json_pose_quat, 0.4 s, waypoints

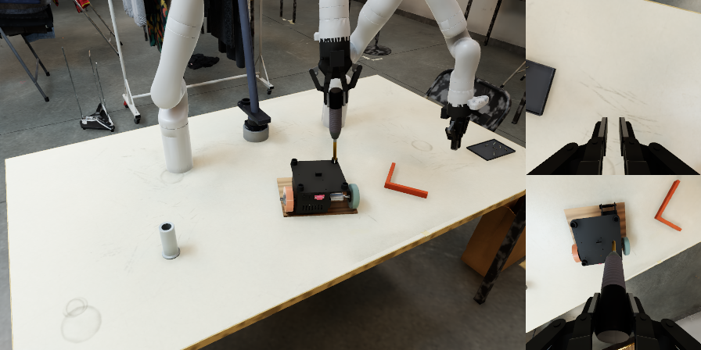R 445 -1 349, 26 -3 -96, 50 86 11, 33. L 483 521 86, 20 6 -98, 24 -97 -1, 15. Camera 1190 -627 787, -71 39 -59, 48 88 1
{"right": {"position": [0.445, -0.001, 0.349], "rotation": [0.133, 0.265, 0.955, 0.019], "gripper": 0.033}, "left": {"position": [0.483, 0.521, 0.086], "rotation": [0.018, -0.987, -0.120, -0.101], "gripper": 0.015}}

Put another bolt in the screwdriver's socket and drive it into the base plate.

{"right": {"position": [0.455, -0.015, 0.342], "rotation": [0.162, 0.254, 0.953, -0.033], "gripper": 0.024}, "left": {"position": [0.486, 0.594, 0.081], "rotation": [0.045, -0.932, -0.355, -0.061], "gripper": 0.008}}
